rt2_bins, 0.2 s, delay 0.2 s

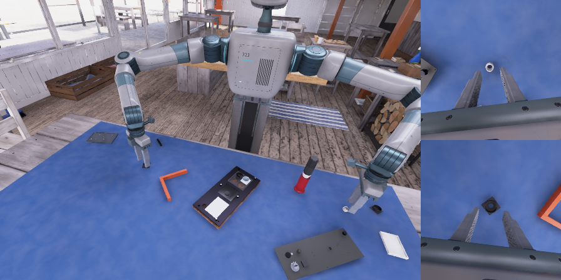R 529 -433 41, 0 0 -100, 44 90 0, 55. L 478 504 41, 0 0 -100, -98 19 0, 43. Base. Camera 1121 57 726, -77 -20 -61, -29 96 4

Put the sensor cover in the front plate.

0 128 128 128 128 128 128 145 128 126 126 128 128 128 184 128 128 128
